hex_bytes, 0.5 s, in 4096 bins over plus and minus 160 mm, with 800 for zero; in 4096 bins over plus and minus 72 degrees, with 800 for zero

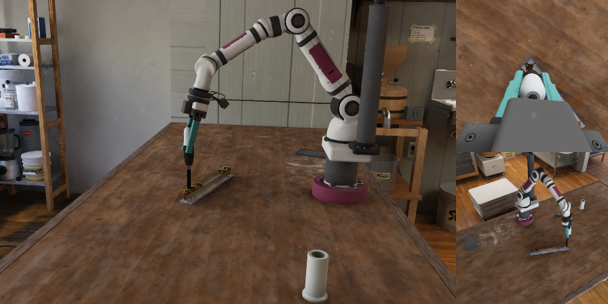R -112 304 1203, -22 97 -11, -35 3 94, 30. Camera 470, 1 25 97, 100 -2 0

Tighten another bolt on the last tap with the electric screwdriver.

7ED7FE83E800800800BF7
